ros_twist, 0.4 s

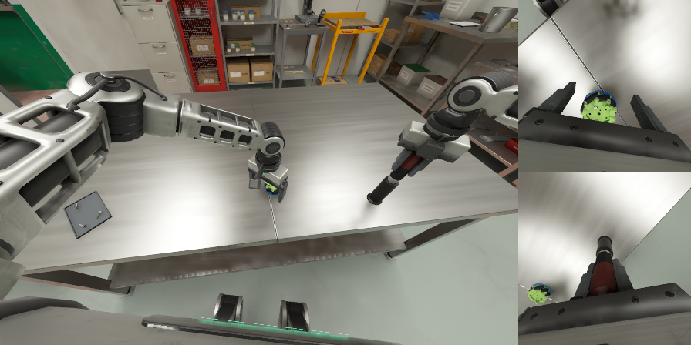R 463 -362 164, 0 0 -100, -47 -88 0, 30. L 440 10 50, 0 0 -100, 54 84 0, 100. Base. Head 5 50. Camera 117 7 520, 64 6 -77, 9 -100 0

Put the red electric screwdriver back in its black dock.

right_twist: {linear: {x: 0.000, y: -0.001, z: -0.004}, angular: {x: 0.00, y: 0.01, z: 0.00}}
right_gripper: {position: 0.050}
left_twist: {linear: {x: 0.000, y: 0.000, z: 0.000}, angular: {x: 0.00, y: 0.00, z: 0.00}}
left_gripper: {position: 0.100}
cmd_vel: {linear: {x: 0.000, y: 0.000}, angular: {z: 0.000}}
head: {pan: 0.00, tilt: 0.00}
